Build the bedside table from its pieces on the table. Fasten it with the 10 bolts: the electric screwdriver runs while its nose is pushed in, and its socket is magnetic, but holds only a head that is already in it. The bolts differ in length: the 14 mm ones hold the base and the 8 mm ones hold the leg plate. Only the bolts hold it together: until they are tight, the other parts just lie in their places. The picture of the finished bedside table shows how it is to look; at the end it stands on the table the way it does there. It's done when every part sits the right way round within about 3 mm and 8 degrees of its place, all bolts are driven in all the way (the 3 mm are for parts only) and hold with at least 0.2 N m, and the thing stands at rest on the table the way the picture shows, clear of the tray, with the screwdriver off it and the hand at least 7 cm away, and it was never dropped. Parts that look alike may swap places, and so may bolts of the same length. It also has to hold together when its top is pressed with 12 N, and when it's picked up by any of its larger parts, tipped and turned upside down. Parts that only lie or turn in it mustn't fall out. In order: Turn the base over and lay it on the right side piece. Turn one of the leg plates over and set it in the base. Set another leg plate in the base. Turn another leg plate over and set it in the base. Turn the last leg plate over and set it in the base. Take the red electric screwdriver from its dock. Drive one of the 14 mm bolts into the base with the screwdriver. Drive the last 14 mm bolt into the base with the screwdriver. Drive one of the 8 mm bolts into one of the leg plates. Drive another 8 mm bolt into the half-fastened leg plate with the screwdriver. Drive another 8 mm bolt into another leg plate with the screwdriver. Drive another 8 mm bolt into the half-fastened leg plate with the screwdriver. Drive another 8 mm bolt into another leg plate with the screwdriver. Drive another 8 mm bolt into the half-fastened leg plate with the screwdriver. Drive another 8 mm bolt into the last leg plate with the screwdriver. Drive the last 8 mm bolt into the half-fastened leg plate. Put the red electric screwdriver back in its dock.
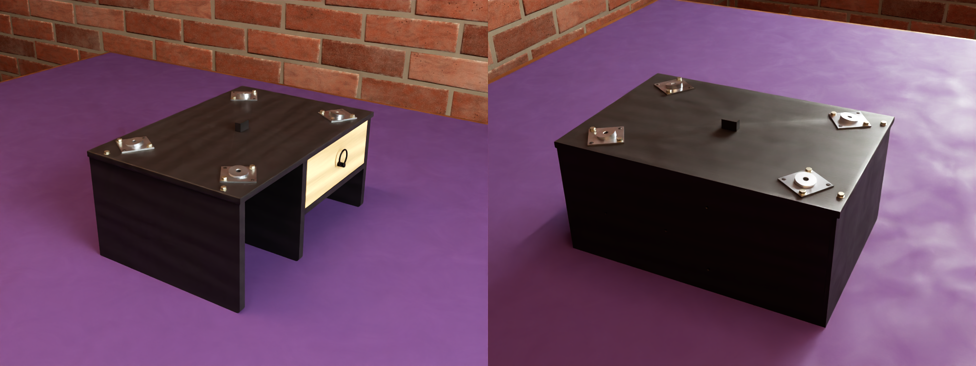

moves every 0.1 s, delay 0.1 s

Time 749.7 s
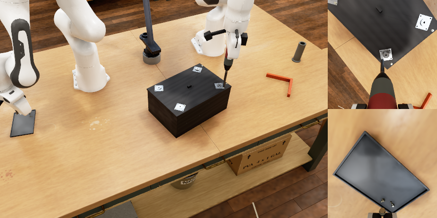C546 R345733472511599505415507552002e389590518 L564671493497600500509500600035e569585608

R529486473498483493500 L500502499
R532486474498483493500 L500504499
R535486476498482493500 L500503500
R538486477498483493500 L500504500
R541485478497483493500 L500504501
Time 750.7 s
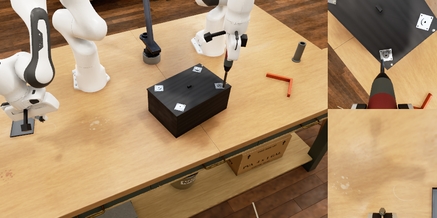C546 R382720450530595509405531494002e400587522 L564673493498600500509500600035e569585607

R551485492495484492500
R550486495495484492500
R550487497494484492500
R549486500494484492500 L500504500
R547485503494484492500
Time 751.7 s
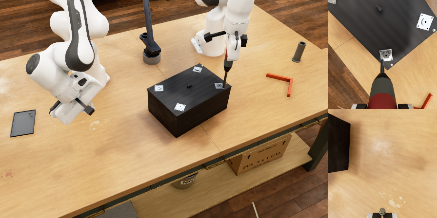C546 R435704449549586514439545434002e412585536 L564673493497600500509500600035e569585608

R536486513492485492500 L500504500
R535486513492486491500
R534487512492486491500
R533487510491486491500
R532487509491486491500
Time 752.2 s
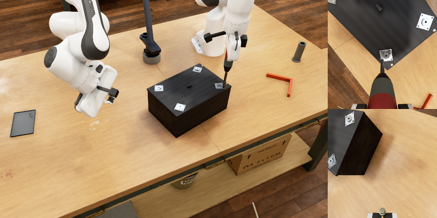C546 R452697455557581516464541416002e413585543 L564673493497600500509500600035e569585607

R532487508491487491500
R531486507490487491500
R533487506490487492500
R536493505491488492500
R535501506493490493500
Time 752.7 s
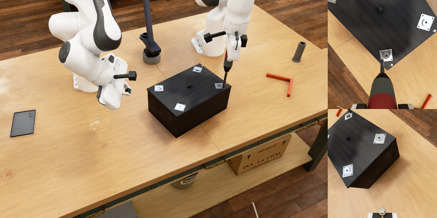C546 R471690459565574517495527404002e413585545 L564673493497600500509500600035e569585607

R527508506496494496500
R519511505498498498500
R511510504
R505506502
hold
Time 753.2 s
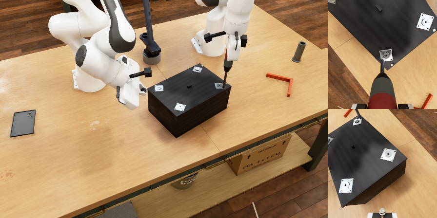C546 R482693462567572518503522402002e415585541 L564673493498600500509500600035e569585607

R500501500
hold
hold
R500500500
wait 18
L500502501
L500499501
L500494500
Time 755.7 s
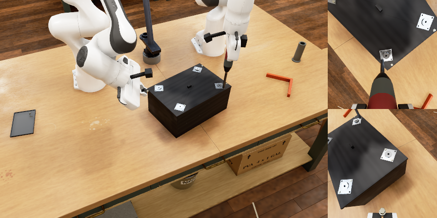C546 R482694462568572518503522402002e415585541 L564673493497600500509500600035e569585608

L498488499500499501500
L491479493501496503500
L482474486502492505500
L474479480504488506500
L469482476505486508500
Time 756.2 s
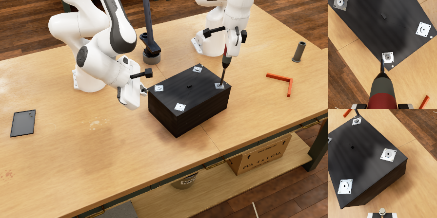C546 R482694462567572518503522402002e415585541 L561666491494600501503499600035e569585607

L466484474505485508500
L466483474505485508500
L466484474505485508500
L468486473506485509500
L468486473507485508500
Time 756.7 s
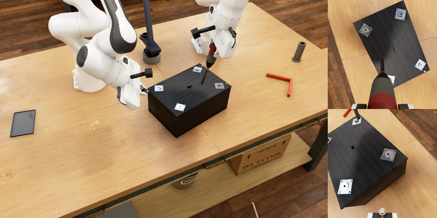C546 R482694462567572518503522402002e415585541 L542657477478597507474487596035e568590589

L468485474507486508500
L467485475507486508500
L468485475507486508500
L468484474508486507500
L468484472509486507500
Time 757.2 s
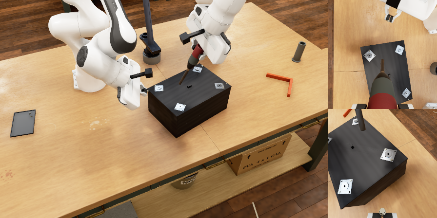C546 R482694462567572518503522402002e415585541 L527650465464592512455472585035e567596576

L466488473509487507500
L466493477508488507500
L472501486506492505500
L481509495503496503500
L489511500
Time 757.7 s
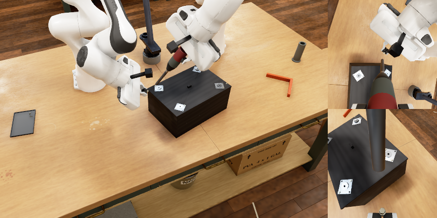C546 R482694462567572518503522402002e415585541 L509646453451586516441454567035e563610560

L495506501
L499502500
hold
hold
hold
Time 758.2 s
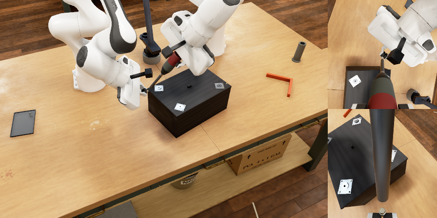C546 R482694462568572518503522402002e415585541 L507649453450586515441454567035e563609560

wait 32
L499501501
L496506502e494498503
L492511503e489498504
L492512503
L496507501e492498503
